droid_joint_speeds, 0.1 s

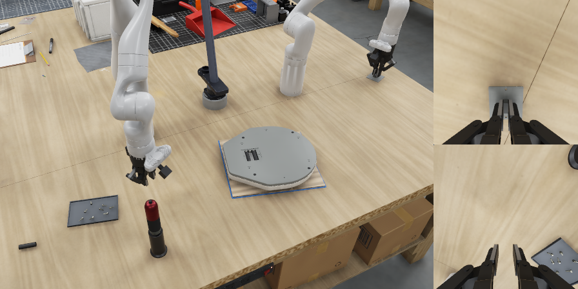R joints 1 27 20 120 -13 45 54, 363 -397 857, -17 6 -98, 44 -89 -13, 24. L joints -97 42 -26 114 33 33 117, 139 724 789, 0 -1 -100, -94 -35 1, 7. Camera 1199 -571 1741, -67 32 -67, 44 90 0

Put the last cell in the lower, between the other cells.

[-0.71, 0.09, -0.13, -0.21, 0.11, 0.04, 0.96, 0.72, 0.00, 0.00, 0.00, 0.00, 0.00, 0.00, 0.00, 1.00]
